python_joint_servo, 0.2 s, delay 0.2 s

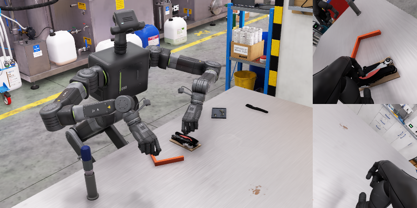R joints 89 64 -70 106 64 -74 43, 560 -316 131, 0 0 -100, 100 -1 0, 21, tips 17 22 107, 16 73 108, 7 44 74, -10 40 66, -21 39 59. L joints 83 33 -75 102 83 -63 -17, 486 23 50, 6 5 -100, -17 99 4, 20, tips 17 -22 107, 17 -72 108, 6 -43 74, -10 -40 66, -21 -39 59. Torso joints 179. Base. Camera 1511 -1185 973, -65 63 -44, 71 70 -5
right.servo_j([1.560, 1.120, -1.223, 1.857, 1.111, -1.283, 0.753])
right.gripper.move(0.021)
right.move_thumb(0.017, 0.022, 0.107)
right.move_index(0.016, 0.073, 0.108)
right.move_middle(0.007, 0.044, 0.074)
right.move_ring(-0.010, 0.040, 0.066)
right.move_little(-0.021, 0.039, 0.059)
left.servo_j([1.446, 0.584, -1.314, 1.786, 1.453, -1.103, -0.288])
left.gripper.move(0.020)
left.move_thumb(0.017, -0.022, 0.107)
left.move_index(0.017, -0.072, 0.108)
left.move_middle(0.006, -0.043, 0.074)
left.move_ring(-0.010, -0.040, 0.066)
left.move_little(-0.021, -0.039, 0.059)
torso.move(0.179)
base.move(0.000, 0.000, 0.000)

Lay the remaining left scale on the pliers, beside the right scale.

right.servo_j([1.559, 1.120, -1.224, 1.856, 1.110, -1.282, 0.752])
right.move_index(0.016, 0.072, 0.108)
right.move_little(-0.021, 0.040, 0.059)
left.servo_j([1.466, 0.726, -1.302, 1.910, 1.319, -1.104, 0.039])
left.move_index(0.016, -0.072, 0.108)
